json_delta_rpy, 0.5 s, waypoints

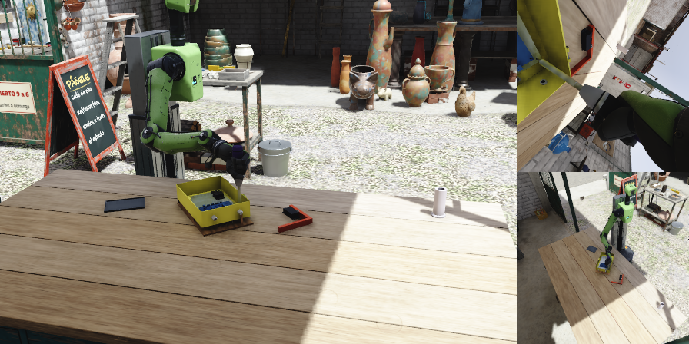R 623 -604 957, 41 -91 -13, 90 42 -13, 0, tips 36 63 103, 19 35 72, 5 34 71, -9 30 66. Base. Camera 1361 -2033 1590, -39 84 -37, 91 41 -3

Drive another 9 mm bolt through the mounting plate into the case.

{"arm": {"position": {"x": -1.7, "y": 2.0, "z": -5.1}, "rotation": {"roll": 0.3, "pitch": 0.2, "yaw": 0.0}, "thumb": {"thumb_x": -2.1, "thumb_y": 2.3, "thumb_z": -1.1}, "index": {"index_x": 2.6, "index_y": 11.1, "index_z": -15.0}, "middle": {"middle_x": 1.0, "middle_y": 8.0, "middle_z": -17.0}, "ring": {"ring_x": 0.0, "ring_y": 12.0, "ring_z": -12.0}}}
